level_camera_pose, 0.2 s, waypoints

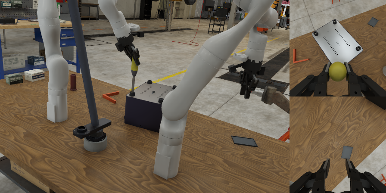R 474 335 1073, 0 100 0, -5 0 100, 41. L -22 284 1264, 43 86 26, 52 1 -86, 34. Camera 627, 3 35 94, 100 -10 0
R619584518500600500495500600041 L494571566543586526552501414034

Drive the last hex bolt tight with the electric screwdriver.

L494572566543586526552500414000
